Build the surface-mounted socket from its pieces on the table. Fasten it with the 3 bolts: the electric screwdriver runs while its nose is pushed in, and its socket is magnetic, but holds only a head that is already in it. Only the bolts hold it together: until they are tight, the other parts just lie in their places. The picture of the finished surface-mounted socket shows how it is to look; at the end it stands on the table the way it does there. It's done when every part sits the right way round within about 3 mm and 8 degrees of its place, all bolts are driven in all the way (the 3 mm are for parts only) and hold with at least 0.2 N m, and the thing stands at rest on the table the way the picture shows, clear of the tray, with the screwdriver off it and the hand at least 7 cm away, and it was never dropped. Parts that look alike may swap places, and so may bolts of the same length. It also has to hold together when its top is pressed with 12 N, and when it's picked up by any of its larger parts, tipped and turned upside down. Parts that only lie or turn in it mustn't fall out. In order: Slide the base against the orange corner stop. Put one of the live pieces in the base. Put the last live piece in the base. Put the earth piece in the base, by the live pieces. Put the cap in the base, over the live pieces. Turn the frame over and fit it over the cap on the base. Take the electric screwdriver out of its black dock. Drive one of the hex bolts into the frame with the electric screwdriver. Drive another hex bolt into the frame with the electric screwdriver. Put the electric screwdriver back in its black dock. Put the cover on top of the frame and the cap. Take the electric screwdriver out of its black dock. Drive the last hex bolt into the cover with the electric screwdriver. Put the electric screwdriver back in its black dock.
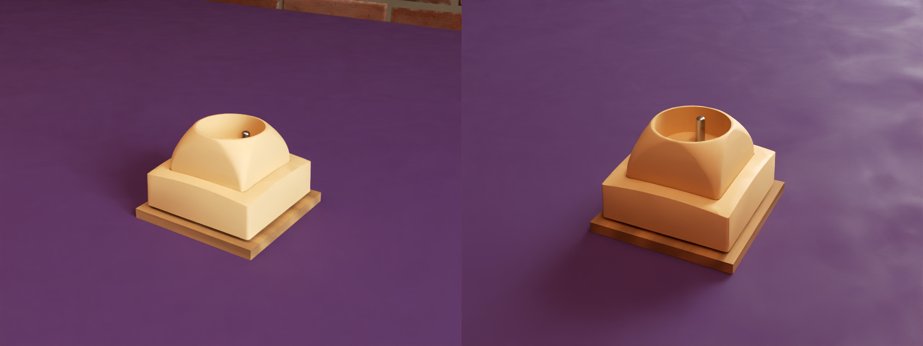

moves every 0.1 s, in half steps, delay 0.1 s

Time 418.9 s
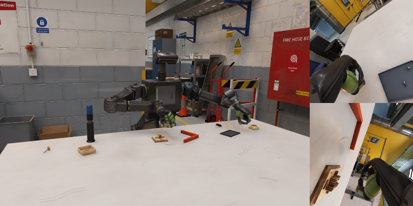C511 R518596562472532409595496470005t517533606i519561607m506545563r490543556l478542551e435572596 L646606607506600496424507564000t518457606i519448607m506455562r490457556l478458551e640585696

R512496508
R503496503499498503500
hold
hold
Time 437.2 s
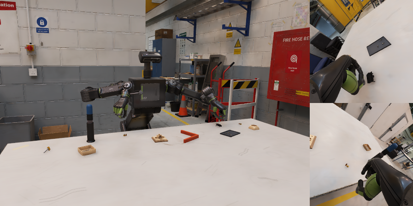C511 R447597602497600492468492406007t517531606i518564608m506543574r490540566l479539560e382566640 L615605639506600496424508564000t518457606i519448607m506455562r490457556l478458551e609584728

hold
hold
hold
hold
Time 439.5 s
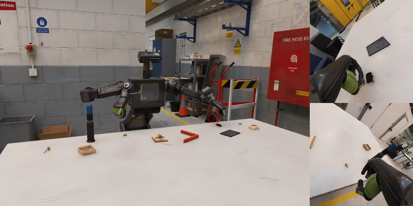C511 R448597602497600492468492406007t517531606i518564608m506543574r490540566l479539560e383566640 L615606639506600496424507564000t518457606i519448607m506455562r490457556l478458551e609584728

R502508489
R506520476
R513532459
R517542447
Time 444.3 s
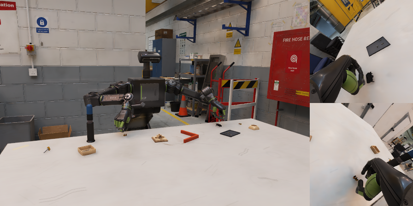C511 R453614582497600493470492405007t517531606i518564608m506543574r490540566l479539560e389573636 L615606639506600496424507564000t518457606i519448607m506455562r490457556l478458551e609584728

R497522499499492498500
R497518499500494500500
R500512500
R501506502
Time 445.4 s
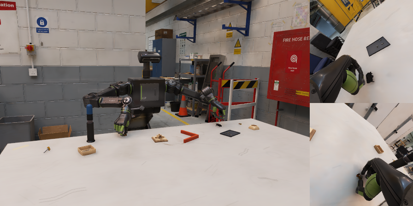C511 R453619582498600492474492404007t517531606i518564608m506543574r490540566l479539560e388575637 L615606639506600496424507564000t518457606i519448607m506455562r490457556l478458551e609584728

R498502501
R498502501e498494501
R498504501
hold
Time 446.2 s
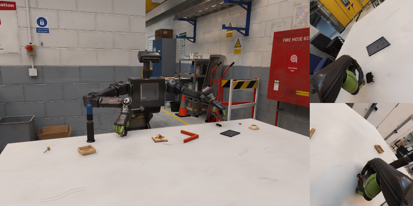C511 R453619582498600493474492404007t518531606i518564608m506543574r490540566l479539560e388574637 L615605639506600496424507564000t518457606i519448607m506455562r490457556l478458551e609584728

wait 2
Rt500501500i500499500
hold
Rt500503499i500497499m500500497r500500498l500500498
Rr500500497l500500497
Rm500500497
Rt500502499i500498499m500500497r500500497l500500498
Rt500501500m500500497r500500497l500500498
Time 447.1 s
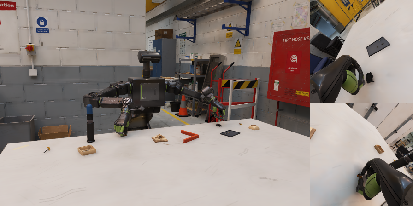C511 R453620582498600493474492404003t518534605i518561607m507543571r490540563l479539557e388574637 L615605639506600496424507564000t518457606i519448607m506455562r490457556l478458551e609584728

Rt500501500m500500497l500500498
Rt500501500i500499500m500501498r500501498l500501498
Ri500499500m500501498
Rt500501500i500499500
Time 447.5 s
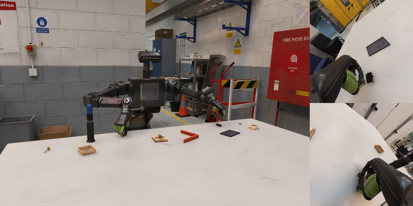C511 R453620582498600493474492404001t518535605i518559606m507544567r490541560l479540554e388574637 L615605639506600496424507564000t518457606i519448607m506455562r490457556l478458551e609584728

R498500501t500501500i500499500
Ri500499500
R499500503t500501500i500499500
R501500502i500499500
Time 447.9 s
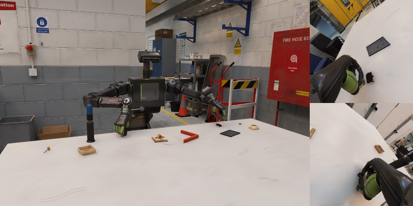C511 R453620582498600492474492404000t518536605i518558607m507544566r490541560l479540554e388574637 L615605639506600496424507564000t518457606i519448607m506455562r490457556l478458551e609584728

Rt500501500
R498502501i500499500
Ri500498500
R498500501
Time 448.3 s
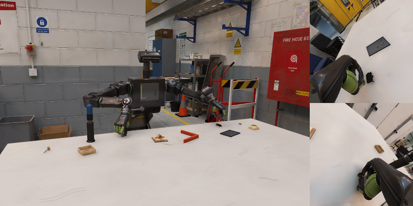C511 R453620582498600492474492404000t517537605i518558607m507544566r490541560l479540554e388574637 L615605639506600496424507564000t518457606i519448607m506455562r490457556l478458551e609584728

Rt500501500
Rt500502500
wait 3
Ri500498499
hold
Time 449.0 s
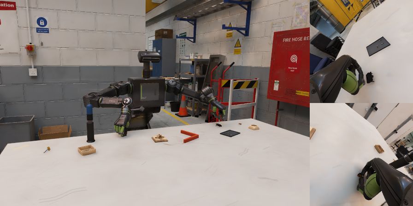C511 R453620582498600492474492404000t517537605i519557607m507544566r490541560l479540554e388574637 L615605639506600496424507564000t518457606i519448607m506455562r490457556l478458551e609584728

hold
hold
hold
hold
hold
R498500501
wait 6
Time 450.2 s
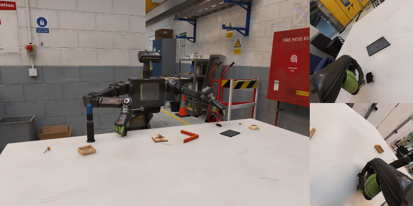C511 R453620582498600493474492404000t517537605i519557607m507544566r490541560l479540554e388574637 L615605639506600496424507564000t518457606i519448607m506455562r490457556l478458551e609584728

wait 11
Rt501501500
hold
hold
hold
hold
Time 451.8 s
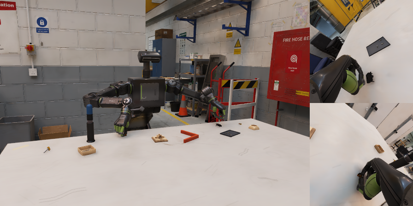C511 R453620582498600493474492404000t518537605i519557607m507544566r490541560l479540554e388574637 L615605639506600496424507564000t518457606i519448607m506455562r490457556l478458551e609584728

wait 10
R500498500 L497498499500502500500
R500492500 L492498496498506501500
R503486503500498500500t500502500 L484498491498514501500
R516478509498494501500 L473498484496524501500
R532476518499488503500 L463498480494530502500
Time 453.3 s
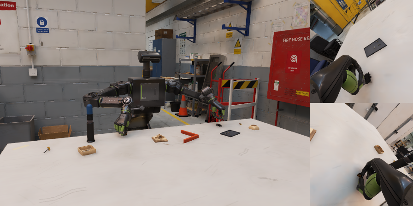C511 R454618582498600492476492403000t518537606i519557607m507544566r490541560l479540554e389574636 L612606636505600494431508572000t518457606i519448607m506455562r490457556l478458551e609584728

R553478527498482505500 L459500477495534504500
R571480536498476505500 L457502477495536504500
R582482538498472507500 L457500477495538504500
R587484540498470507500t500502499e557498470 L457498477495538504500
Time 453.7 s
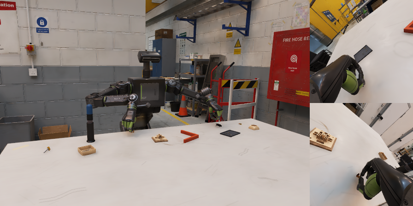C511 R468613589495599490493490401000t518538606i519556606m507544566r490541560l479540554e397574632 L602606631500599490452509587000t518457606i519448607m506455562r490457556l478458551e609585728

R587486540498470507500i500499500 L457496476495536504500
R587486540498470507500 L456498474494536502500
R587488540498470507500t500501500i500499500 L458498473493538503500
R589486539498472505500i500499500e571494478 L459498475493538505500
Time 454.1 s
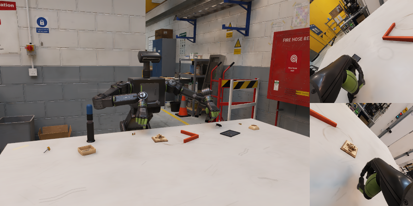C511 R487611597492599487516489402000t518539605i519555607m507544566r490541560l479540554e411574626 L593606625495599487478512597000t518457606i519448607m506455562r490457556l478458551e608587725

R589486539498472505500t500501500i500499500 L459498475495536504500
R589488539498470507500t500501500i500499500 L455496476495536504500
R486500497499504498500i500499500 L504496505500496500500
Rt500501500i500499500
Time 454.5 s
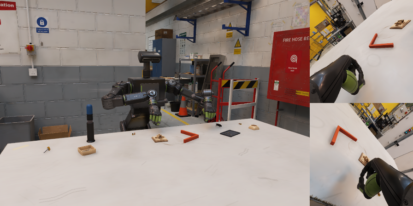C511 R500610602490598485529488405000t518540605i519554607m507544566r490541560l479540554e421574624 L588606621490599486494513599000t518457606i519448607m506455562r490457556l478458551e606588722

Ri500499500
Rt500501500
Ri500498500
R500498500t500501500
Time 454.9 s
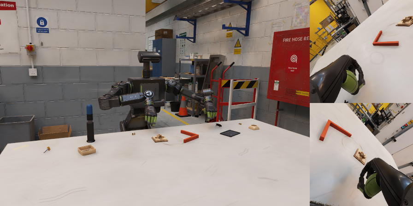C511 R496610601491599485525488404000t518541605i519554607m507544566r490541560l479540554e417574624 L590606622491599486490513599000t518457606i519448607m506455562r490457556l478458551e607588723

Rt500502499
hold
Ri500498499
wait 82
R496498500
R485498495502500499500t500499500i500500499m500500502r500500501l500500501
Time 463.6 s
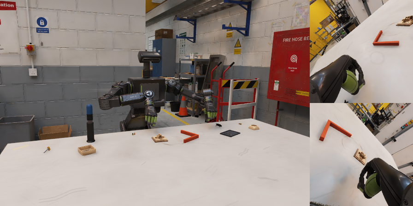C511 R496610601491599485525488404000t518541605i519553607m507544566r490541560l479540554e417574624 L590606622491599486489513599000t518457606i519448607m506455562r490457556l478458551e607588723

R472500489t500496501i500504500r499500503l500500502e468492506
R451502478502500495500t500490503i499509501m500498505r500500504
R433502469504502492500t500491501i499509501m500498505l500500502
R420502463505502492500r500500502l500500502
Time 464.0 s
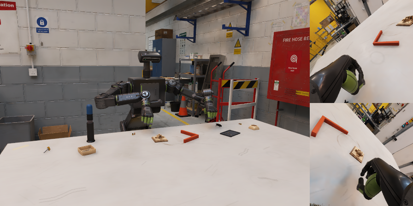C511 R486610596494599488524489403003t518533607i518561608m507542571r490541563l478540556e406573627 L590606622491599486489513599000t518457606i519448607m506455562r490457556l478458551e607587723

R420502462505502492500m500501503r500500502
R422502463505502492500
R430502466504502492500l500500501
R448502475502502495500r500499501l501499502
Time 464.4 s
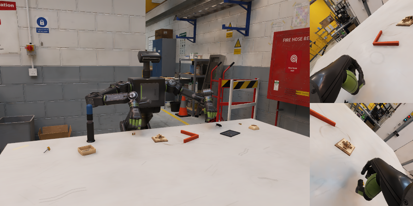C511 R470611588500600491522492403007t518531606i518563608m507543574r490541565l478540558e390572635 L589606622491599486489513599000t518457606i519448607m506455562r490457556l478458551e607588723

R467502485e472490517
R483500494
hold
hold
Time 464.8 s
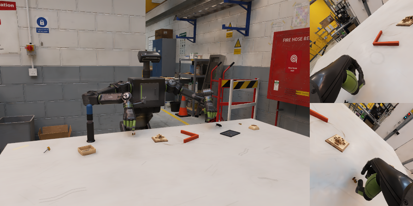C511 R466612586501600492521492403007t518531606i518563608m507543574r490540566l479539560e387571637 L589606622492599486489513599000t518457606i519448607m506455562r490457556l478458551e607587723

hold
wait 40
R498500501501502497500
R499504503501506497500
R498510505500510500500
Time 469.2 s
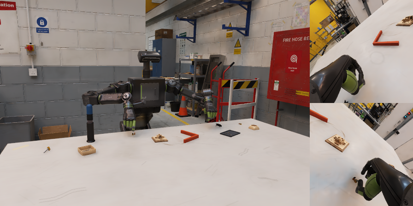C511 R466612586502600493519492402007t518531606i518563608m507543574r490540566l479539560e387571637 L589606622492599486489513599000t518457606i519448607m506455562r490457556l478458551e607587723

R498518505500514500500
R498520505502516499500
R498520505502514499500
R497518503502510499500
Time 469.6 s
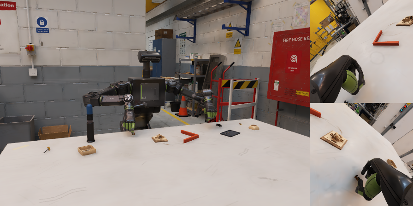C511 R465617587501600493509493401007t518531606i518563608m507543574r490540566l479539560e388574637 L589606622492599486489513599000t518457606i519448607m506455562r490457556l478458551e607587723

R497512503
R499504503
hold
hold
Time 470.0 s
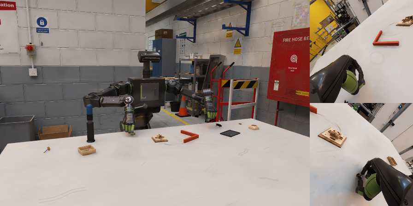C511 R465619587501600494507494400007t518531606i518563608m507543574r490540566l479539560e389574637 L589606622492599486489513599000t518457606i519448607m506455562r490457556l478458551e607587723

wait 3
R500500500
R500502500
R501504502
R501504502
hold
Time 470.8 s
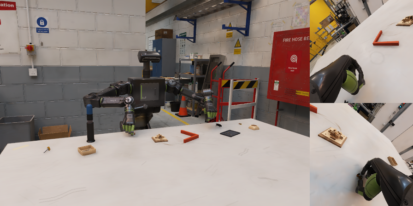C511 R465620587501600494507494400007t518531606i518563608m507543574r490540566l479539560e389575637 L589606622492599486489513599000t518457606i519448607m506455562r490457556l478458551e607587723

R499498503
hold
R500498500
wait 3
Rt500504500i500495500
Rt500502499i500497499m500500499r500500499l500500499
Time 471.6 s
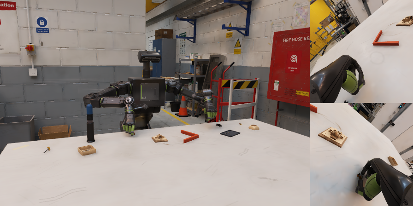C511 R465620587501600494507494400007t517531606i518563608m507543574r490540566l479539560e389575637 L589606622492599486489513599000t518457606i519448607m506455562r490457556l478458551e607587723

Rt500503499i500497499m500500497r500500497l500500497
Rt500503499i500498499
Rm500500497r500500497l500500497
Rm500500497r500500497l500500498
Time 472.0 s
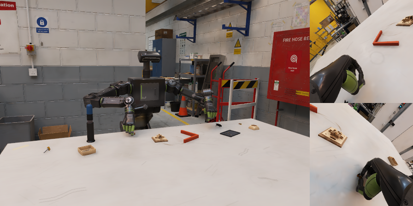C511 R465620587501600494507494400001t518535605i518559607m507543571r490540563l479539557e389575637 L589606622492599486489513599000t518457606i519448607m506455562r490457556l478458551e607587723

Rt500501500i500499500m500500497l500501498
Rt500501500m500500497r500501498l500501498
R498500501i500499500m500501498
Rt500502500i500498500
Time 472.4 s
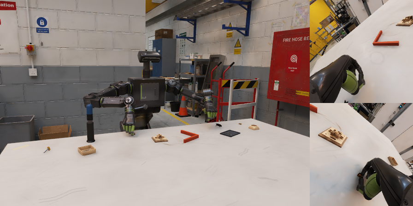C511 R465620587501600494507494400000t518536605i518558607m507543568r490541560l479540554e389575637 L589606622492599486489513599000t518457606i519448607m506455562r490457556l478458551e607587723

R499502503r499501499
hold
hold
R500500500i500499500m500500501r500500501l500500501
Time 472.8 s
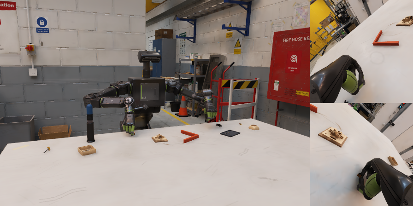C511 R465620587501600494507494400000t517537605i518557607m507544567r490542559l478541554e389575637 L589606622492599486489513599000t518457606i519448607m506455562r490457556l478458551e607587723

Ri500499499m500500502
Ri500498499m500500501
hold
Rm500500499r500500499l501500499
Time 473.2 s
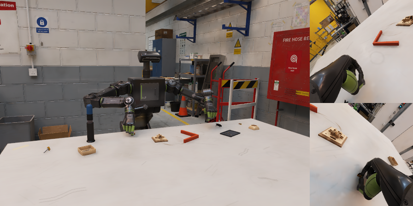C511 R465620587501600494507494400000t517537606i519557607m507544568r490541560l478541555e389575637 L589606622492599486489513599000t518457606i519448607m506455562r490457556l478458551e607587723

hold
hold
hold
Rt501502499
hold
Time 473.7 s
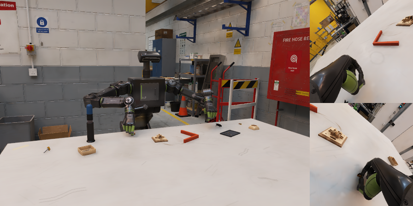C511 R465620587501600494507494400000t517537606i519557607m507544567r490541560l479541554e389575637 L589606622492599486489513599000t518457606i519448607m506455562r490457556l478458551e607587723

hold
hold
Rm500500499
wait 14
Rt500502500
hold
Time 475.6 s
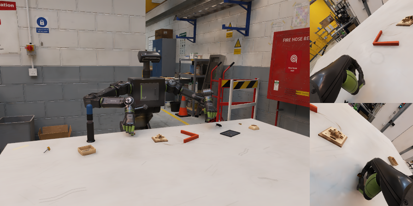C511 R465620587501600494507494400000t518537605i519557607m507544566r490541560l479541554e389575637 L589606622492599486489513599000t518457606i519448607m506455562r490457556l478458551e607587723

hold
hold
hold
hold
R499498503t501502500 L496498500500502500500
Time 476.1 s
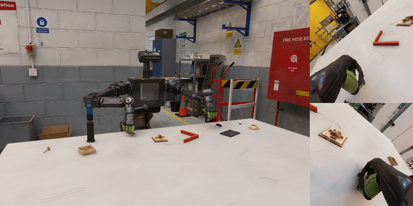C511 R465620587501600494507494400000t517537605i519557607m507544566r490541560l479541554e389575637 L589606622492599486489513599000t518457606i519448607m506455562r490457556l478458551e607587723

R499496503 L492498496498506501500
R500494500 L484498491498514501500
R500490500 L474498486496522501500
R503484501i500498499 L467498480496528501500
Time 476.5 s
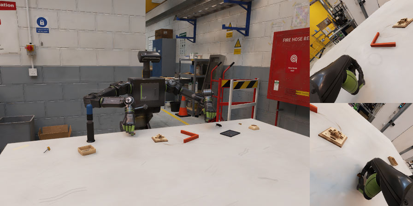C511 R465619587501600494507494400000t518537606i519557607m507544566r490541560l479541554e389575636 L586606620490598486499514599000t518457606i519448607m506455562r490457556l478458551e606588721

R506478504 L462496478495534504500
R519476510498496501500 L462496478495534504500
R539478518497490503500 L462498478495534504500
R560480529496484506500 L460500479495534504500
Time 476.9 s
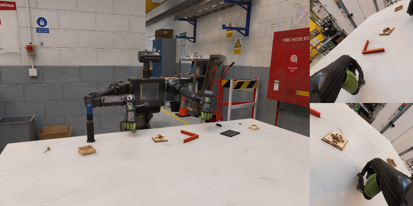C511 R470615589500600493510493401000t518537606i519557607m507544566r490541560l479541554e392574634 L578606615484598486524517596000t518457606i519448607m506455562r490457556l478458551e603589714

R579482539496478508500 L459498477494536502500
R589482544496476508500t500502499e567498467 L459496477494536502500
R589484544496476508500 L459498477495534504500
R589484544496474506500 L459498477495534504500
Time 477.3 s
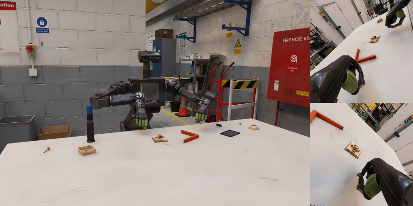C511 R488612597496599490528491404000t518537606i519557607m507544566r490541560l479541554e406574628 L569606610478597488548521585000t518457606i519448607m506455562r490457556l478458551e598590705

R591486545496474508500 L457500477496534501500
R593486544496476508500e588494478 L457500477496534501500
R594486542494476507500 L460500479495534504500
R593484542494474507500 L462500478495534504500
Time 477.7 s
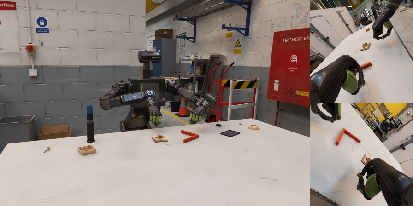C511 R508609606493599486546490411000t518537606i519557607m507544566r490541560l479541554e424574623 L560607605473596492567525570000t518457606i519448607m506455562r490457556l478458551e592589694

R590484541496474508500 L464500479494532502500
R589484539496476508500e585482498 L468498482496526501500
R588484542496476506500 L475498490498518501500
R584486543496476506500 L483496495498512501500
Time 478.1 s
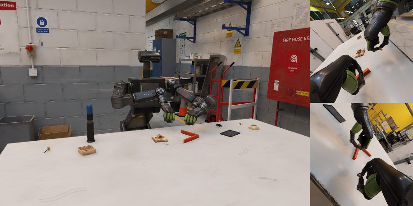C511 R528606614490598481562491422000t518537606i519557607m507544566r490541560l479541554e443570623 L553607601470595495579528554000t518457606i519448607m506455562r490457556l478458551e585586686

R580486543496476506500
R569488536496480506500
R548490525497486503500e545486511
R527494516498492501500
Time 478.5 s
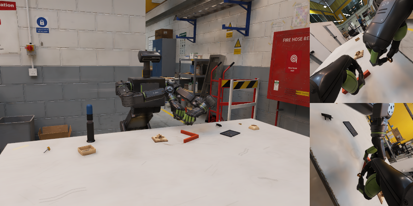C511 R542604622488597477573493432000t518537606i519557607m507544566r490541560l479541554e457568626 L552607601470595495581528552000t518457606i519448607m506455562r490457556l478458551e584586685

R509496507
hold
hold
hold
